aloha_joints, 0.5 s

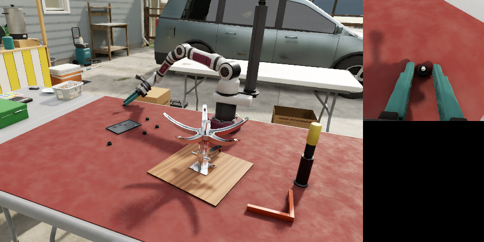R joints 112 74 64 64 58 39, -49 -614 20, 57 -59 -57, -72 -70 -1, 29. Camera 1217 218 557, -86 -32 -40, -36 93 3
[1.951, 1.287, 1.111, 1.110, 1.012, 0.682, 0.36]

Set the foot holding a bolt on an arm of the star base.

[1.951, 1.299, 1.103, 1.116, 1.011, 0.676, 0.12]
